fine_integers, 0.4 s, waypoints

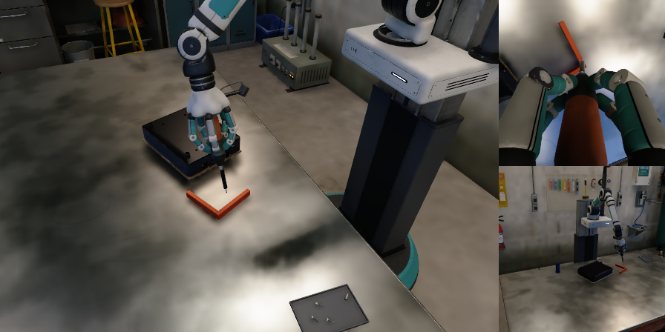R 617 22 200, -7 32 -95, 84 53 12, 31, tips 0 -22 146, 21 -6 146, 13 19 146, -14 20 145, -23 -6 146. Base. Camera 874 729 773, -34 -68 -65, -90 43 2
61738,2217,19984,-13717,-25614,-3684,3055,0,-2182,14606,2085,-605,14583,1308,1941,14572,-1396,2025,14502,-2255,-627,14579,0,0,0

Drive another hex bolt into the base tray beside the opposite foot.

65153,-5837,22165,-9341,-29321,-1175,1569,-300,-478,13607,-32,332,13259,-802,-549,12467,504,-672,12303,642,778,12479,-1,8,4
